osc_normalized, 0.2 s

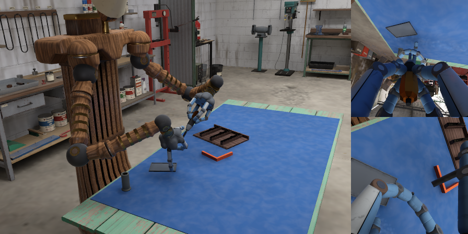R 522 -65 116, -11 63 -77, 99 17 0, 0, tips 0 -7 162, 131 0 170, 0 8 162, -119 0 176. L 547 88 243, -15 -78 -60, 61 41 -68, 24, tips 0 21 179, 21 0 178, 0 -23 179, -21 0 178. Base. Camera 1338 -1448 866, -48 81 -33, 87 50 -3

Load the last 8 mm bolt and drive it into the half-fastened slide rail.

[0.000, 0.000, 0.000, 0.000, 0.000, 0.000, 1.00, 0.000, 0.000, 0.000, 0.000, 0.000, 0.000, 0.000, 0.000, 0.000, 0.000, 0.000, 0.000, -0.021, -0.043, -0.026, 0.002, -0.002, -0.004, 0.91, 0.000, 0.000, 0.000, 0.000, 0.000, 0.000, 0.000, 0.000, 0.000, 0.000, 0.000, 0.000, 0.000, 0.000, 0.000]
